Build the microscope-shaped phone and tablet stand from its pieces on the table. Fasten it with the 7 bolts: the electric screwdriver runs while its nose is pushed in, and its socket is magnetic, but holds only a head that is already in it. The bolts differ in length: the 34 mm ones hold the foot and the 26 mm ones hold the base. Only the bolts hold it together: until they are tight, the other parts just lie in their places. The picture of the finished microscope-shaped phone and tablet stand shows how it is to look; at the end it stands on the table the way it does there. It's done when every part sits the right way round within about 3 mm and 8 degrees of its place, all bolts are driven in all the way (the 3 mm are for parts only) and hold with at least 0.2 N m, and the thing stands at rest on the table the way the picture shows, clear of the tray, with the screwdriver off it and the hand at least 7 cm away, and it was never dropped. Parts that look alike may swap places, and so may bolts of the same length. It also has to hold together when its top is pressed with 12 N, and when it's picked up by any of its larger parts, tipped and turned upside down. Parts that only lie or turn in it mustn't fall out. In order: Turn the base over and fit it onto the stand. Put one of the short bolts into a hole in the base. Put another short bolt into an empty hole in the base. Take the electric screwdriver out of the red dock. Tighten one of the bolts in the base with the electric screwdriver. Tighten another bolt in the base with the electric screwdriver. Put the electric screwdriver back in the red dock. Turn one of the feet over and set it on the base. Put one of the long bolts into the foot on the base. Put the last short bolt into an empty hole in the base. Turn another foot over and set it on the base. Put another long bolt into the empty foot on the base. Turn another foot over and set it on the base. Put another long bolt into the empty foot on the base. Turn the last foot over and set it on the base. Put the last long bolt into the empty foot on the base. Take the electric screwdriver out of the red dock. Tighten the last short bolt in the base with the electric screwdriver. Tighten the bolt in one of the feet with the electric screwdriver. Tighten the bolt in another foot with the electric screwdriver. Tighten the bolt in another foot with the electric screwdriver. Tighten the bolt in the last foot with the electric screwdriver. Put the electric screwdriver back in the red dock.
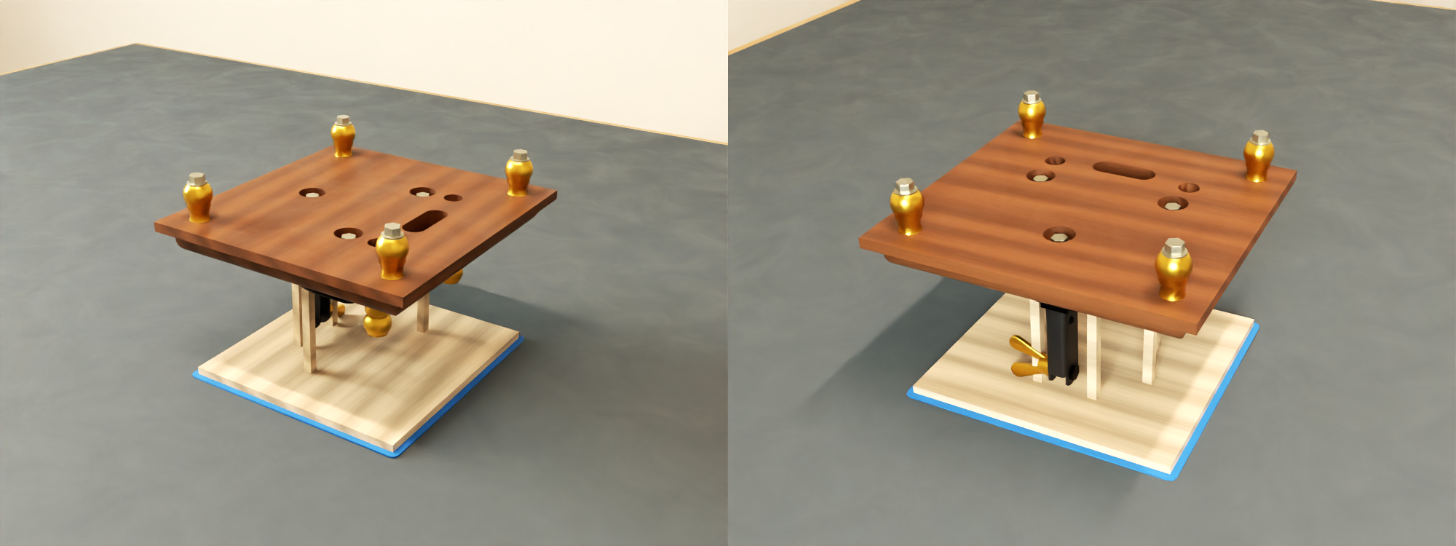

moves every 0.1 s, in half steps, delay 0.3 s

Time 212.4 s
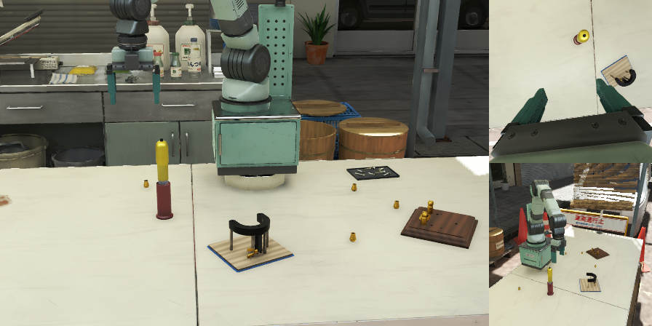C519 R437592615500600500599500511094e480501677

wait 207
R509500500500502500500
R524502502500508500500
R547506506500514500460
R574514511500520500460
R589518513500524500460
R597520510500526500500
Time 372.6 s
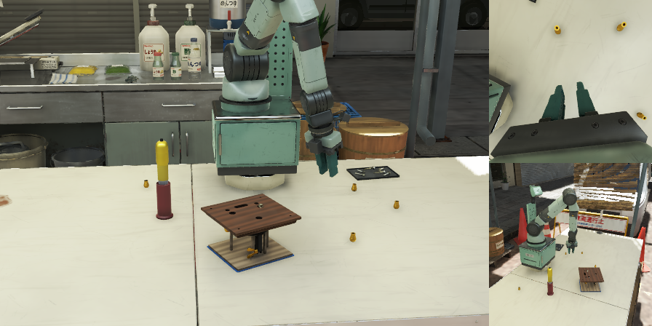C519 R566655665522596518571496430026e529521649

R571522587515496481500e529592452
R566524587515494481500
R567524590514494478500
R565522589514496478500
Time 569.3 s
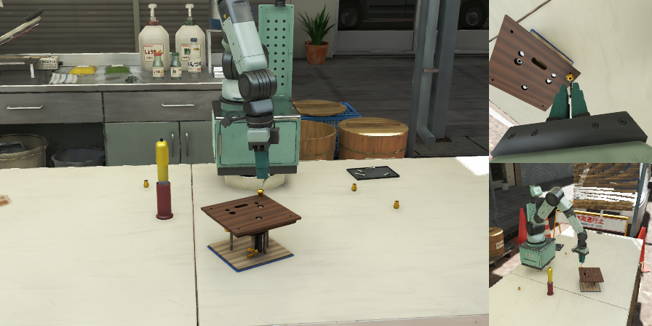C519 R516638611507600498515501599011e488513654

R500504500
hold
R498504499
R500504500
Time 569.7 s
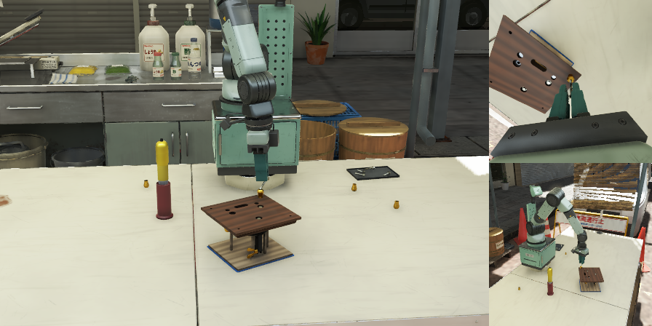C519 R516639611507600498515501599011e488514653

R500504500
R500500500
hold
hold
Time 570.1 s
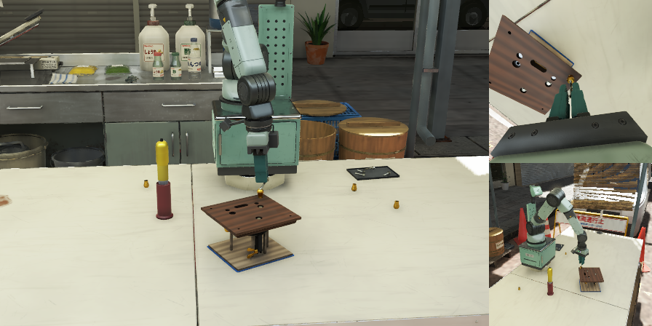C519 R516640611507600498515501599011e488514652

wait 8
R502502501
R502502501502500501500
R502504501
R503504499499500497500
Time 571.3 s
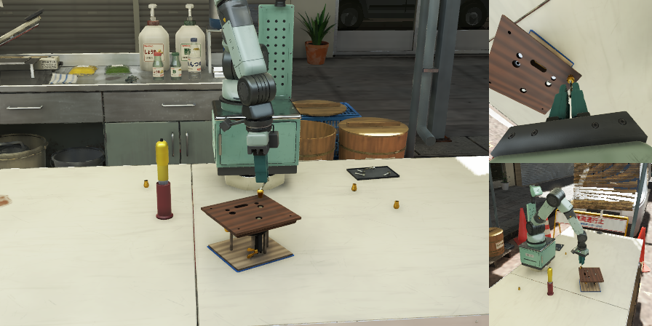C519 R516640611507600498515501599011e488514652

R502502501498500495500
R497502501497500485500
R495502502495500476500
R492502502493500471500
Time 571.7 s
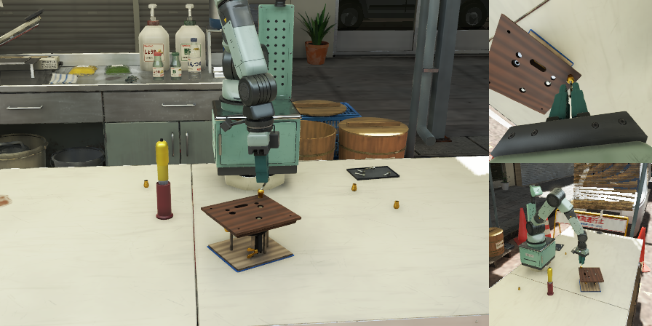C519 R516640611508600498515500599011e488515652

R492502502492500468500
R492502502492500466500
R492500502490500465500
R492500502492500466500
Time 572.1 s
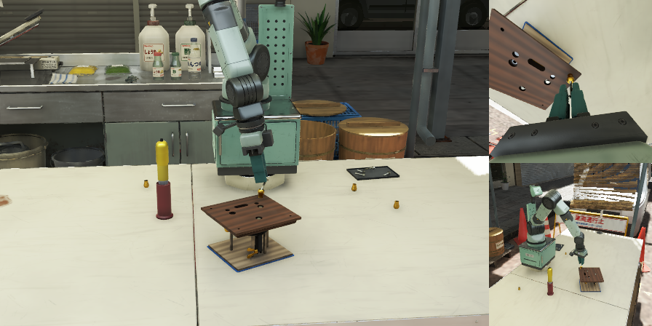C519 R515640612522597495515502599011e476517654

R490502501492500466500
R493502501495500476500
R497500501497500489500
R500500500
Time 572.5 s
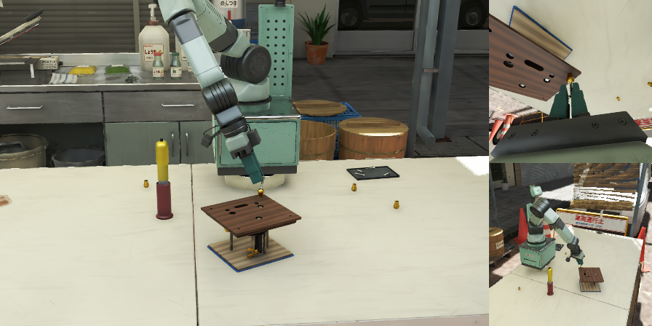C519 R514641612545589490516504599011e453527659

hold
hold
hold
hold
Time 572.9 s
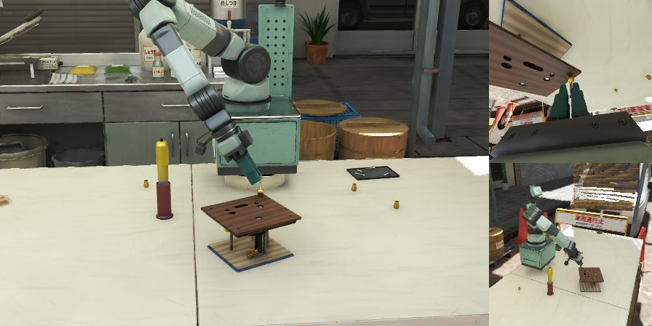C519 R513641612555583487516505599011e442535663

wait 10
R501502498
hold
R500506500
R500508500
R502510501
R502510501
